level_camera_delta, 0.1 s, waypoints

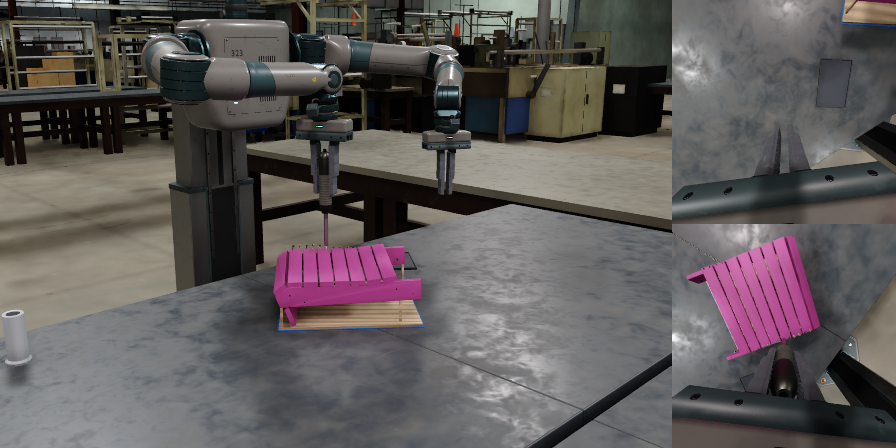R -29 333 1667, 0 100 0, -90 0 43, 30. L 305 402 1975, 0 100 0, -97 0 -24, 12. Base. Camera 582, 0 24 97, 100 1 0

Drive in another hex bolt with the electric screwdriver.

R499499500500499500470 L500500500500499499500 B500500500
